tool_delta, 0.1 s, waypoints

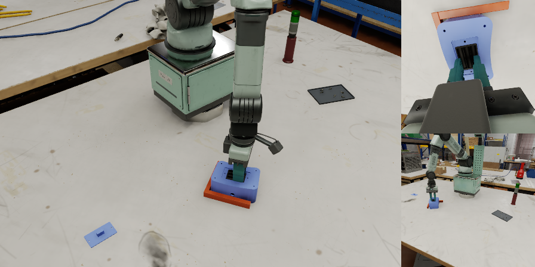R 106 745 707, 1 100 0, 28 0 96, 22. Camera 816, 0 65 76, 100 0 0

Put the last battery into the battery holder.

R500501500500500500493
